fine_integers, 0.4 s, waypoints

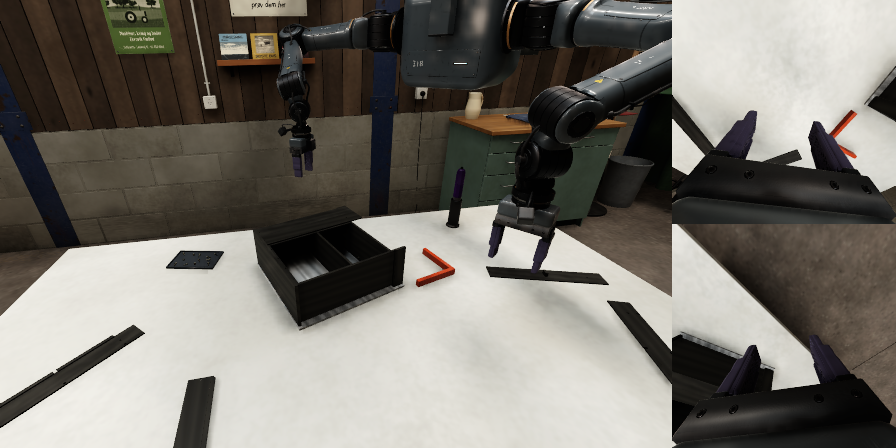R 318 -370 207, 0 0 -100, -94 -35 0, 68. L 406 380 201, 1 0 -100, -1 -100 0, 73. Base. Camera 1064 507 581, -64 -62 -46, -69 73 -2
31844,-36976,20679,-25738,17942,-13,6841,40559,38021,20053,31392,-115,126,7254,0,0,0

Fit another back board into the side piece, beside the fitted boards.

31813,-36959,20666,-25741,17945,-12,6841,34519,50201,14182,31219,3368,47,7232,14,-9,0
